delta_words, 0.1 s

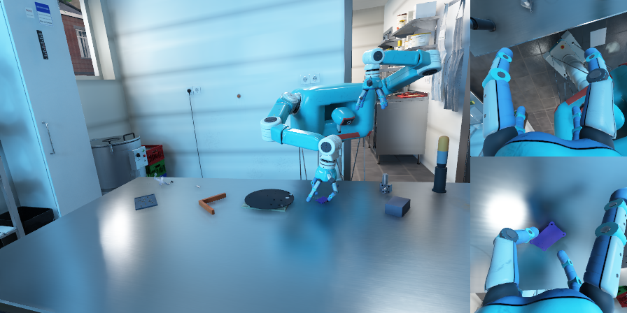R 313 453 1032, -10 99 13, -61 -16 77, 46, tips 0 -30 123, 97 0 108, 0 30 123, -96 0 109. L 615 143 1274, 0 100 0, -98 0 -20, 126, tips 0 73 123, 73 0 123, 0 -73 123, -73 0 123. Base. Camera 483, -2 24 97, 100 9 0

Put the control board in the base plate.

R left 1 down 7t500501499i499500500m500500500r499500500 B500500500
